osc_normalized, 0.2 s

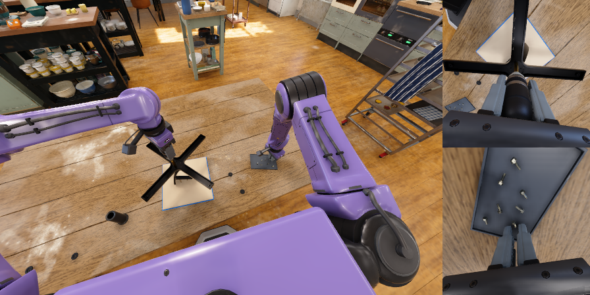R 450 -414 22, 5 -19 -98, 97 26 0, 10. L 441 91 310, 0 0 -100, 82 57 0, 35. Base. Camera 118 -19 754, 54 -15 -83, -27 -96 0

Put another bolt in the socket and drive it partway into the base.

[0.000, -0.006, -0.020, 0.000, 0.000, 0.000, 0.78, 0.000, 0.000, 0.000, 0.000, 0.000, 0.000, 0.47, 0.000, 0.000, 0.000]
